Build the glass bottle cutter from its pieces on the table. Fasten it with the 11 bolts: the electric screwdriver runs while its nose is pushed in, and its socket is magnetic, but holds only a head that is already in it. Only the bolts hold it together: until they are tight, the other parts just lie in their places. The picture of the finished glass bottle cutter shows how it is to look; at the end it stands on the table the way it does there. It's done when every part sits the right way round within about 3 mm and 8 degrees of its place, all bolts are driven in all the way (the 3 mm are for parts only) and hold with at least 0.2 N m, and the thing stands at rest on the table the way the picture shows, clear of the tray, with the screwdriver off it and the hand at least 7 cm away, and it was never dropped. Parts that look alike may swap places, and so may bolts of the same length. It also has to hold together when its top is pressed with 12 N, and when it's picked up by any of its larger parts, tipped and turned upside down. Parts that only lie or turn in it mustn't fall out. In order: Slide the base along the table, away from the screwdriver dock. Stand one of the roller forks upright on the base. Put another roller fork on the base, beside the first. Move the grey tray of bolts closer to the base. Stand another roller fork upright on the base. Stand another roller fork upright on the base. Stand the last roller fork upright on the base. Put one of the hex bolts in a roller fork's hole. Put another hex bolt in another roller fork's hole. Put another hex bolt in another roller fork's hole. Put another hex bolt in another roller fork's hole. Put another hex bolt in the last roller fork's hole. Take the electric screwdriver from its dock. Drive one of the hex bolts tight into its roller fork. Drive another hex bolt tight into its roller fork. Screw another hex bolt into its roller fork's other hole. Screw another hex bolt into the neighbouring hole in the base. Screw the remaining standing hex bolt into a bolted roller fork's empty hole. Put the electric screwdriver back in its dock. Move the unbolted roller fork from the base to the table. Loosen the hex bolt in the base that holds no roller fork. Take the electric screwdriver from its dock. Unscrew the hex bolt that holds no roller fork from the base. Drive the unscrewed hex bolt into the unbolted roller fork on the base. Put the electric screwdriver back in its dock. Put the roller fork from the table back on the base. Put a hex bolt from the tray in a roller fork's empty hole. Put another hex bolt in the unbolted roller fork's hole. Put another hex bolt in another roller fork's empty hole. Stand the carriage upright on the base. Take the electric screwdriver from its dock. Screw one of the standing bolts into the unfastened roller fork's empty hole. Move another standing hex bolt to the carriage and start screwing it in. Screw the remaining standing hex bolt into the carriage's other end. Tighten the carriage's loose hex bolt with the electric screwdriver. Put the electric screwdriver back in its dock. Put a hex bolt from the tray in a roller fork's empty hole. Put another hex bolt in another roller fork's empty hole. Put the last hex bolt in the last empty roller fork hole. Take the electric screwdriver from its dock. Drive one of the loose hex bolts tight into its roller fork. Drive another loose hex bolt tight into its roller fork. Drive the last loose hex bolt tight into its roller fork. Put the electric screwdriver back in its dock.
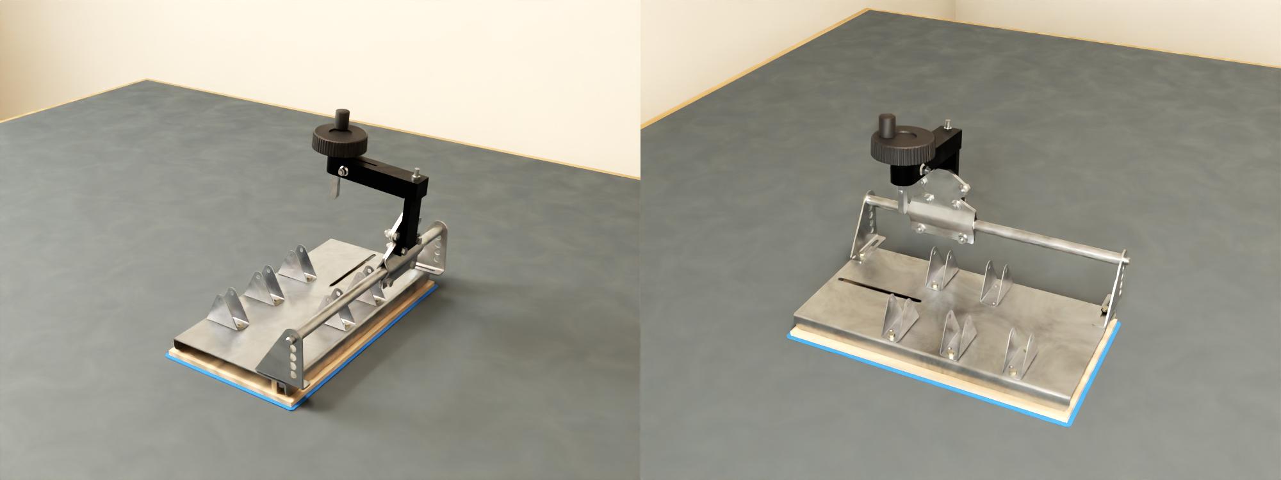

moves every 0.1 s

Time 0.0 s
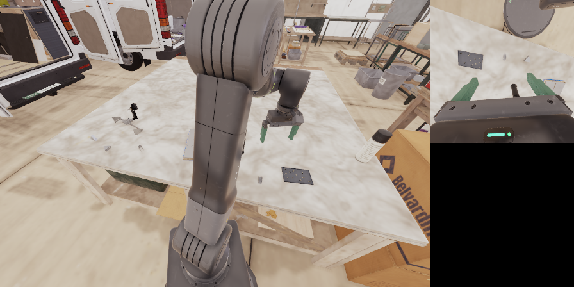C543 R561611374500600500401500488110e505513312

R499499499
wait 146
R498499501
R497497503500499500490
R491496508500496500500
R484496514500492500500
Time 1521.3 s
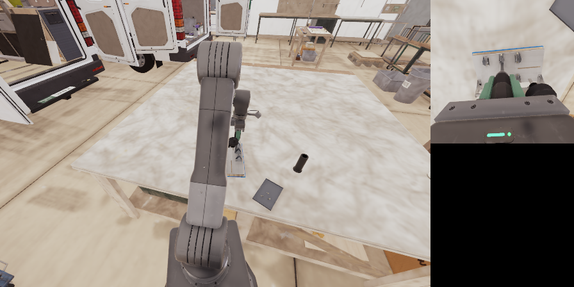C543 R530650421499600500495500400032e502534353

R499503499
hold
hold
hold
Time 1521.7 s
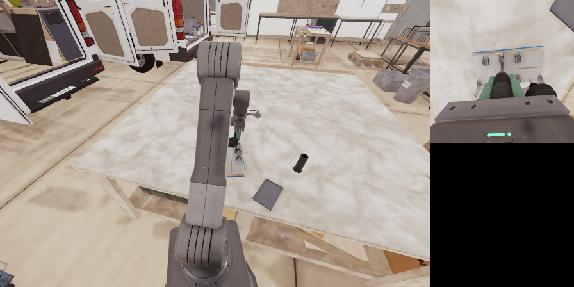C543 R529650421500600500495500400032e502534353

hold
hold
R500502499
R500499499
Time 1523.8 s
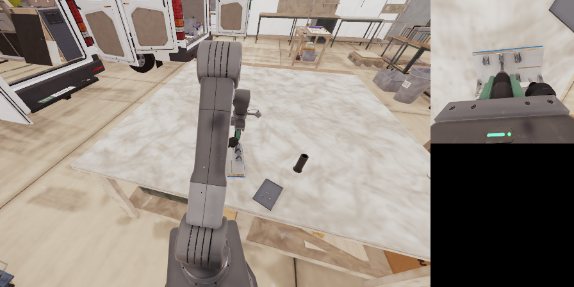C543 R530649421499600500495500400032e502534353

hold
hold
hold
hold
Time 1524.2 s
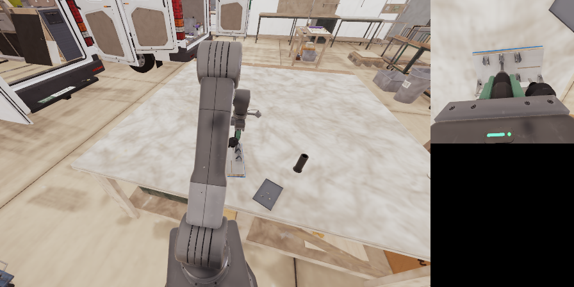C543 R530649421499600500495500400032e502534353

hold
hold
hold
hold
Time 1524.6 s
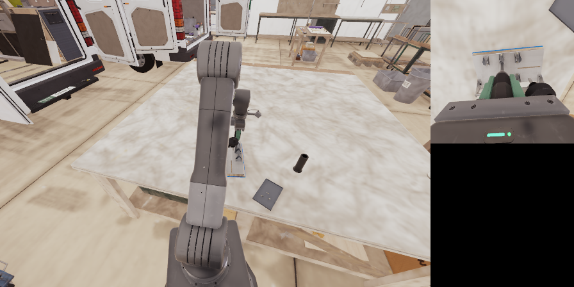C543 R530649421499600500495500400032e502534353

hold
hold
hold
hold
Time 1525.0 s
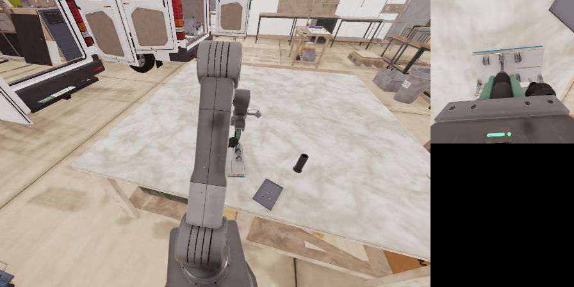C543 R530649421499600500495500400032e502534353

hold
hold
hold
hold
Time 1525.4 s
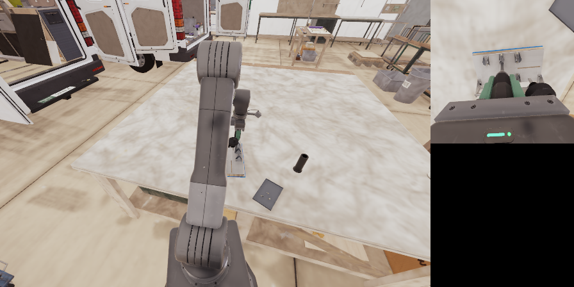C543 R530649421499600500495500400032e502534353

hold
hold
hold
hold
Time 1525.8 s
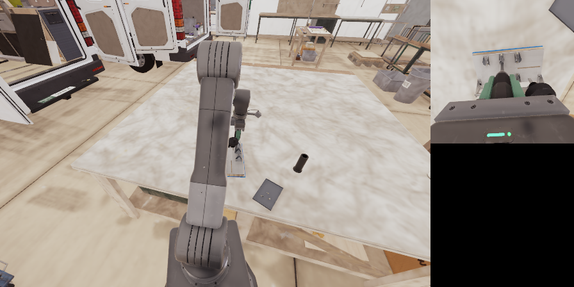C543 R530649421499600500495500400032e502534353

hold
hold
hold
hold
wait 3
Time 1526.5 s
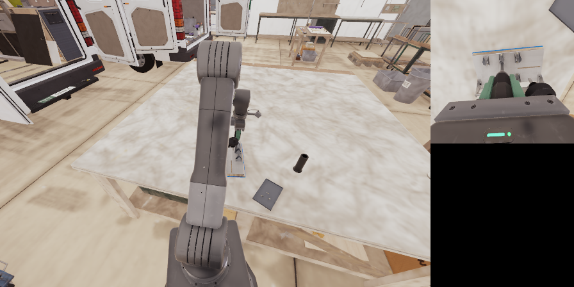C543 R530649421499600500495500400032e502534353

hold
hold
hold
hold
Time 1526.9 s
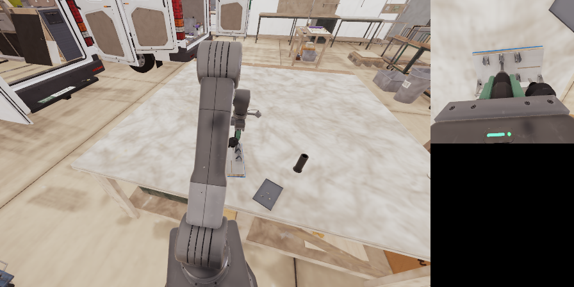C543 R530649421499600500495500400032e502534353

hold
hold
hold
hold
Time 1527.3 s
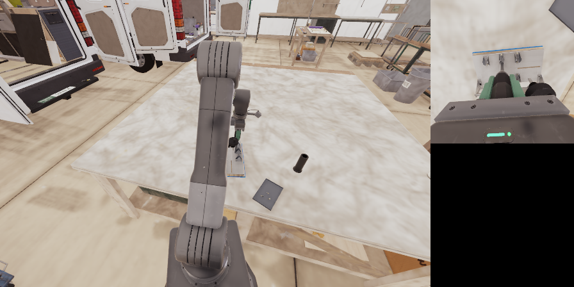C543 R530649421499600500495500400032e502534353

R500500499
R501499499
R501498499
R501497499
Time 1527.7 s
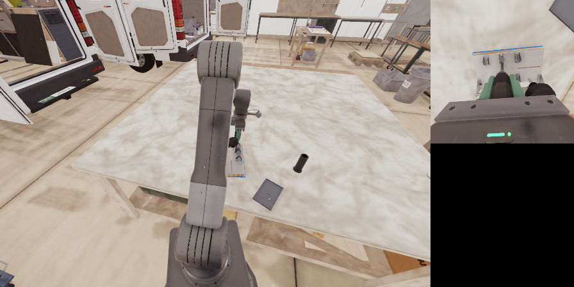C543 R530649420499600500495500400032e502534352

R501494499
R501492499
R500489499
R499490499
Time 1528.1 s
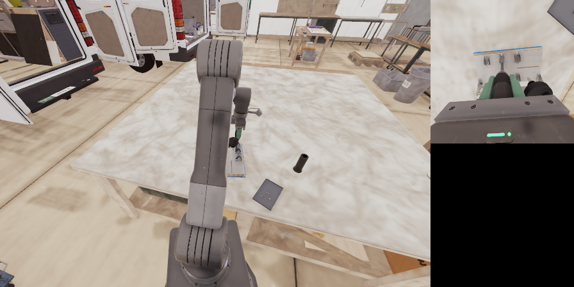C543 R530647420499600500495500400032e502533351

R499490499
R499488498
R499480496
R500471493
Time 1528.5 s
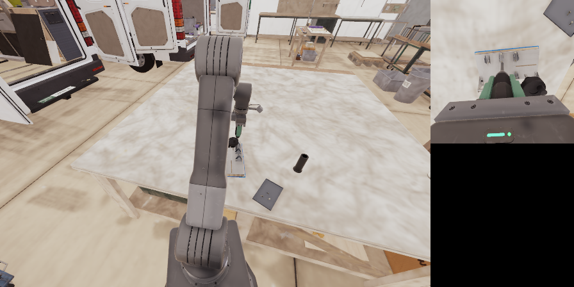C543 R530640420499600500495500400032e501531348

R504465489
R506465485
R507475481
R507490479
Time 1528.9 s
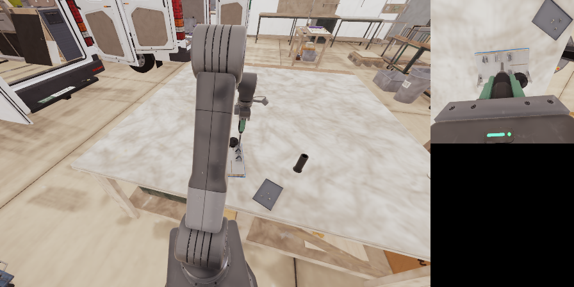C543 R533629413499600500495500400032e501525339

R508509478
R507522480
R505528484
R503526488
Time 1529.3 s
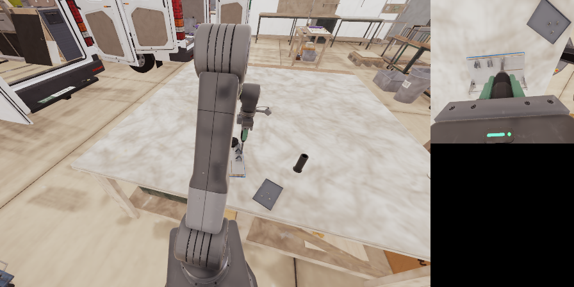C543 R535637407499600500495500400032e503525338

R501518493
R500510497
R499503498
hold
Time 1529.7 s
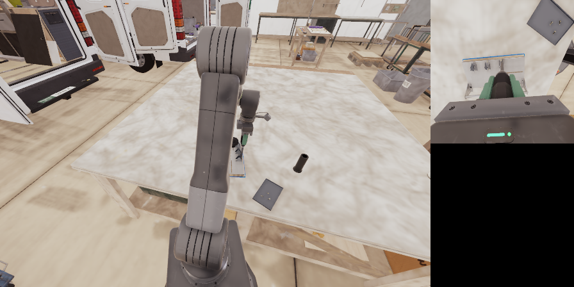C543 R535643405499600500495500400032e504526340

hold
hold
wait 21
R500500500
R501502501
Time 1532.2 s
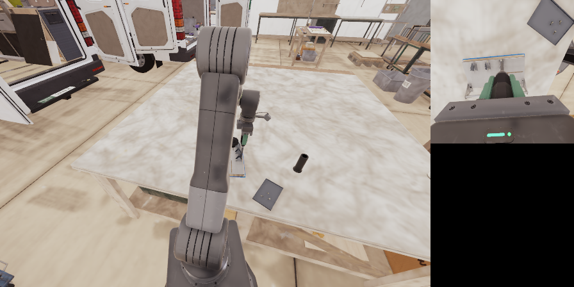C543 R536643405499600500495500400032e504526340

R502505501
R502508500
R502508499
R501505499
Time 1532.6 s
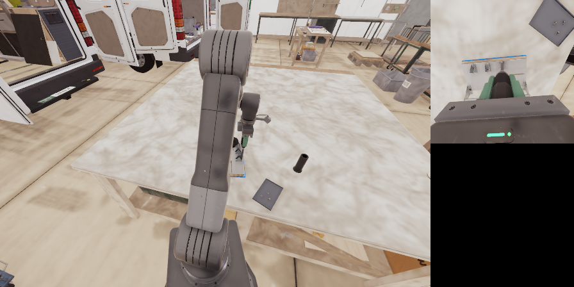C543 R537647406499600500495500400032e505528343

R500502499
R500501500
hold
R501499499
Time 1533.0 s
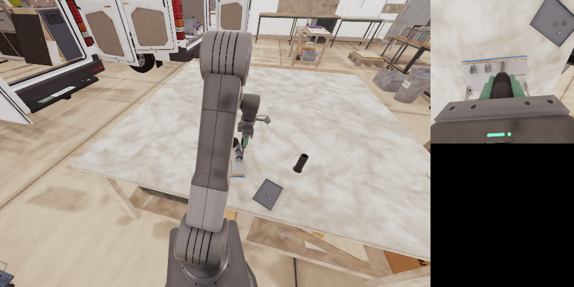C543 R537648406499600500495500400032e505528344

R501500499
R501500499
R506499500500500505500
R513500500499500512500
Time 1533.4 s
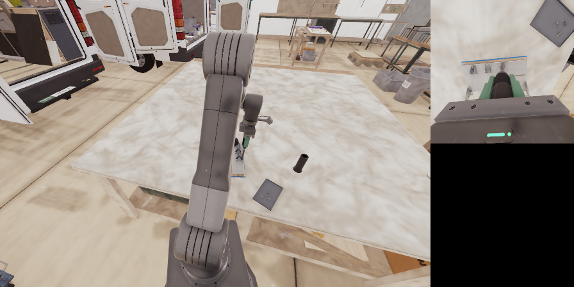C543 R538648406497600500495499400032e507529344

R518501500499500517500
R520503500499500517500
R518504500499500516500
R516504500500500516500
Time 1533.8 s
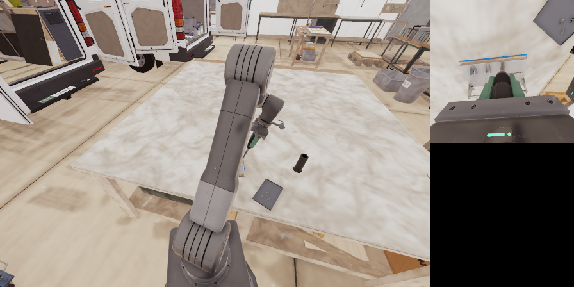C543 R547650406468595498495496400032e519535349

R511502499499500511500
R504500500
R499499499
R499499498
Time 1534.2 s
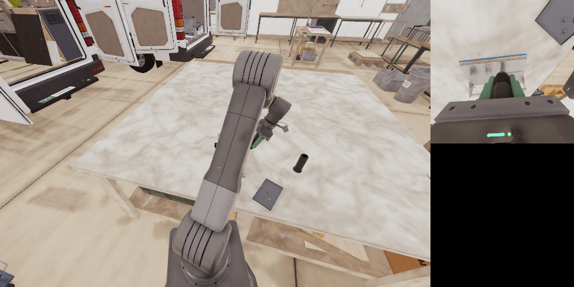C543 R549651406462592497496495400032e524539351

R500499497
hold
R499499499
R499499500
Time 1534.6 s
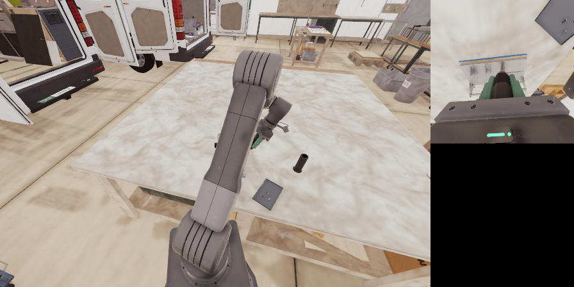C543 R549651406462592497496495400032e524539351

R494498500500499494500
R488496499501500488500
R482495498501500483500
R480495498501500481500
